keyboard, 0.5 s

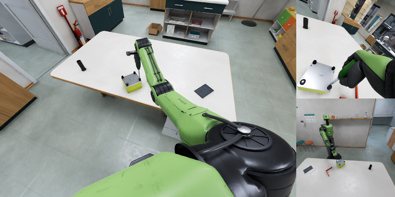R -73 506 641, -2 100 0, -24 0 97, 28, tips 15 24 124, 24 66 125, 6 67 126, -10 43 56. Base. Head -22 56. Camera 1505, 0 83 56, 100 0 0

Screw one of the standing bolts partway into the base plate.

> f2 s1 x15
